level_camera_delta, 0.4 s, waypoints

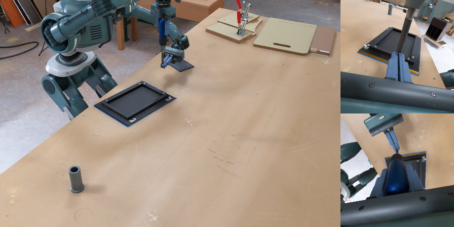R -20 713 1675, -1 100 0, 78 0 -62, 35. L -15 897 1685, -47 20 -86, -88 0 48, 2. Base. Camera 991, 1 58 82, 100 -2 0

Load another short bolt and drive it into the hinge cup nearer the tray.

R499506500501500500465 L500499500500500500499 B500500500
